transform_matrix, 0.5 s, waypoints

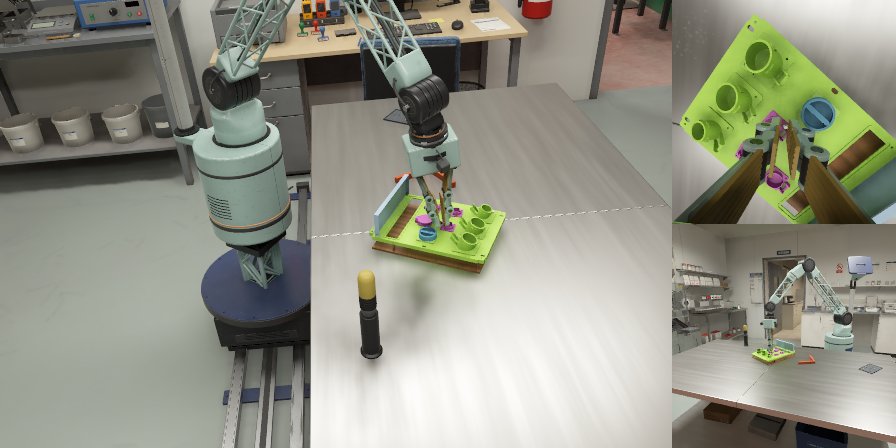R -105 -787 841, 13 -8 -99, -63 76 -14, 10. Base. Camera -1257 -1310 1708, 66 49 -57, 55 -83 -9
matrix: -0.767 -0.629 0.129 -0.105 -0.640 0.764 -0.078 -0.787 -0.049 -0.142 -0.989 0.841; gripper: 0.010
base: 0.000 0.000 0.000

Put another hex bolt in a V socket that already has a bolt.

matrix: -0.867 -0.478 -0.138 0.050 -0.470 0.878 -0.092 -0.684 0.165 -0.015 -0.986 0.866
